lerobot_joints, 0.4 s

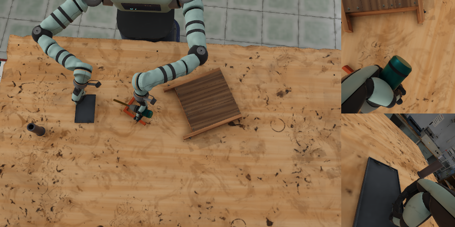R joints 75 69 -49 110 84 -116 127, 613 -285 13, -1 1 -100, 82 -57 -1, 0, tips 15 33 90, 16 44 91, 5 36 58. L joints 108 36 -58 74 -144 98 0, 733 15 152, 83 -39 -39, 30 -27 92, 0, tips 11 -44 99, 17 -40 102, 4 -31 97. Torso joints 84. Base. Camera 1037 172 1466, -25 -1 -97, -4 100 1
{"right_j1.pos": 75.0, "right_j2.pos": 69.1, "right_j3.pos": -49.1, "right_j4.pos": 110.4, "right_j5.pos": 84.3, "right_j6.pos": -115.6, "right_j7.pos": 126.7, "right_grip.pos": 0, "right_thumb_x.pos": 15.1, "right_thumb_y.pos": 33.4, "right_thumb_z.pos": 90.4, "right_index_x.pos": 15.8, "right_index_y.pos": 44.3, "right_index_z.pos": 91.3, "right_middle_x.pos": 5.5, "right_middle_y.pos": 36.4, "right_middle_z.pos": 58.1, "left_j1.pos": 107.7, "left_j2.pos": 36.5, "left_j3.pos": -58.2, "left_j4.pos": 74.1, "left_j5.pos": -143.7, "left_j6.pos": 98.4, "left_j7.pos": -0.3, "left_grip.pos": 0, "left_thumb_x.pos": 11.3, "left_thumb_y.pos": -44.2, "left_thumb_z.pos": 98.8, "left_index_x.pos": 17.1, "left_index_y.pos": -40.3, "left_index_z.pos": 101.8, "left_middle_x.pos": 4.0, "left_middle_y.pos": -30.7, "left_middle_z.pos": 97.3, "t1.pos": 83.7, "forward.pos": 0.0, "left.pos": 0.0, "turn_left.pos": 0.0}

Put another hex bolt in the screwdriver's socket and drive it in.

{"right_j1.pos": 83.3, "right_j2.pos": 61.2, "right_j3.pos": -56.0, "right_j4.pos": 100.7, "right_j5.pos": 93.3, "right_j6.pos": -130.6, "right_j7.pos": 149.6, "right_grip.pos": 0, "right_thumb_x.pos": 15.4, "right_thumb_y.pos": 34.5, "right_thumb_z.pos": 90.1, "right_index_x.pos": 16.0, "right_index_y.pos": 43.1, "right_index_z.pos": 90.5, "right_middle_x.pos": 5.4, "right_middle_y.pos": 36.4, "right_middle_z.pos": 58.0, "left_j1.pos": 107.8, "left_j2.pos": 36.5, "left_j3.pos": -58.2, "left_j4.pos": 74.0, "left_j5.pos": -143.5, "left_j6.pos": 98.6, "left_j7.pos": -0.4, "left_grip.pos": 0, "left_thumb_x.pos": 19.3, "left_thumb_y.pos": -57.2, "left_thumb_z.pos": 91.8, "left_index_x.pos": 16.6, "left_index_y.pos": -29.3, "left_index_z.pos": 96.5, "left_middle_x.pos": 3.9, "left_middle_y.pos": -28.6, "left_middle_z.pos": 96.8, "t1.pos": 83.8, "forward.pos": 0.0, "left.pos": 0.0, "turn_left.pos": 0.0}
